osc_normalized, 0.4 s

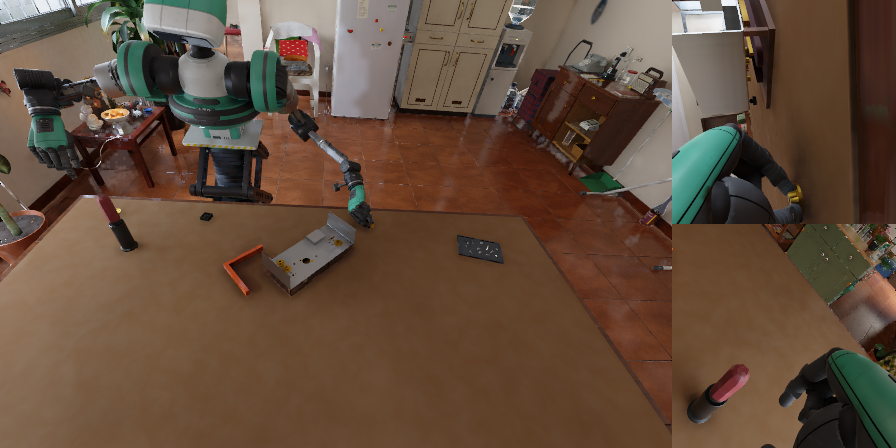R 445 -259 1019, 0 0 -100, 93 37 0, 23, tips 15 21 124, 15 74 125, 7 44 74, -10 40 66, -21 39 59. L 329 585 773, 40 68 -61, -88 48 -4, 2, tips 15 -35 124, 16 -59 125, 6 -45 63, -10 -43 56, -22 -42 51. Base. Camera 1151 407 1515, -74 5 -68, 0 100 7

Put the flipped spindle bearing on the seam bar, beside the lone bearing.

[0.000, 0.000, 0.000, 0.000, 0.000, 0.000, 0.53, 0.000, 0.000, 0.000, 0.000, 0.000, 0.000, 0.000, 0.000, 0.000, 0.000, 0.000, 0.000, 0.000, 0.000, 0.000, -0.004, -0.002, 0.109, -0.006, 0.012, 0.014, 1.00, -0.004, 0.040, 0.013, -0.007, -0.037, 0.013, 0.000, 0.000, 0.000, 0.000, 0.000, 0.000, 0.000, 0.000, 0.000, 0.000, 0.000, 0.000]
